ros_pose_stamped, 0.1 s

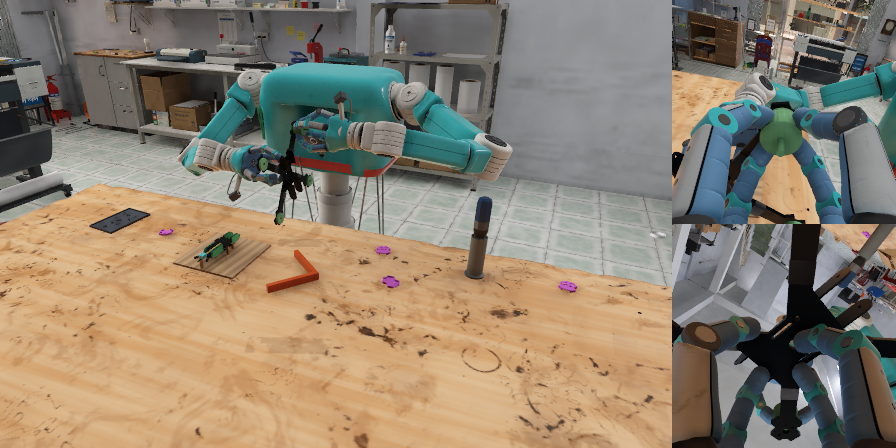R 499 93 262, 4 100 -1, -97 4 23, 38, tips 0 -32 124, 19 0 121, 0 19 121, -26 0 124. L 442 124 346, 0 -100 0, -54 0 84, 22, tips 0 18 122, 18 0 122, 0 -18 122, -16 0 121. Base. Camera 1402 661 635, -81 -38 -44, -42 91 0
right_pose: {position: {x: 0.4990, y: 0.0925, z: 0.2618}, orientation: {x: -0.427, y: 0.566, z: 0.543, w: 0.449}}
right_gripper: {position: 0.0376}
right_thumb: {thumb_x: 0.0000, thumb_y: -0.0323, thumb_z: 0.1242}
right_index: {index_x: 0.0190, index_y: 0.0000, index_z: 0.1214}
right_middle: {middle_x: 0.0000, middle_y: 0.0187, middle_z: 0.1213}
right_ring: {ring_x: -0.0263, ring_y: 0.0000, ring_z: 0.1239}
left_pose: {position: {x: 0.4425, y: 0.1239, z: 0.3464}, orientation: {x: 0.680, y: -0.201, z: 0.200, w: 0.677}}
left_gripper: {position: 0.0219}
left_thumb: {thumb_x: 0.0000, thumb_y: 0.0178, thumb_z: 0.1223}
left_index: {index_x: 0.0183, index_y: 0.0000, index_z: 0.1220}
left_middle: {middle_x: 0.0000, middle_y: -0.0176, middle_z: 0.1216}
left_ring: {ring_x: -0.0156, ring_y: 0.0000, ring_z: 0.1212}
base: {forward: 0.0000, left: 0.0000, turn_left: 0.000}

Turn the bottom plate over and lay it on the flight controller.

right_pose: {position: {x: 0.4993, y: 0.0978, z: 0.2587}, orientation: {x: -0.428, y: 0.569, z: 0.543, w: 0.445}}
right_gripper: {position: 0.0902}
right_thumb: {thumb_x: 0.0000, thumb_y: -0.0577, thumb_z: 0.1232}
right_index: {index_x: 0.0576, index_y: 0.0000, index_z: 0.1234}
right_middle: {middle_x: 0.0000, middle_y: 0.0578, middle_z: 0.1233}
right_ring: {ring_x: -0.0636, ring_y: 0.0000, ring_z: 0.1214}
left_pose: {position: {x: 0.4423, y: 0.1236, z: 0.3492}, orientation: {x: 0.676, y: -0.204, z: 0.204, w: 0.678}}
left_gripper: {position: 0.0074}
left_thumb: {thumb_x: 0.0010, thumb_y: -0.0093, thumb_z: 0.1043}
left_index: {index_x: -0.0186, index_y: 0.0000, index_z: 0.0921}
left_middle: {middle_x: 0.0030, middle_y: 0.0184, middle_z: 0.0933}
left_ring: {ring_x: 0.0165, ring_y: 0.0000, ring_z: 0.0982}
